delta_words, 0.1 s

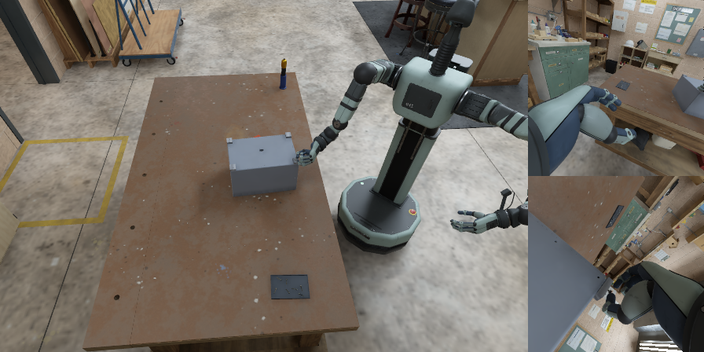R 143 1045 1031, -97 24 -6, 7 3 -100, 5, tips 14 26 91, 15 52 92, 5 36 62, -8 34 55. L 696 982 675, -61 50 61, 70 -2 72, 46, tips 13 -9 105, 20 -68 105, 5 -68 105, -9 -34 55. Base. Camera 1251, 0 75 67, 100 0 0

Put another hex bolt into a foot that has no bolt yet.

R right 9 up 6 away 1 close 1t500500500i500500500m500500500r500500499 L right 0 open 1t500500500i500500500m500500500r500500500 B500500500
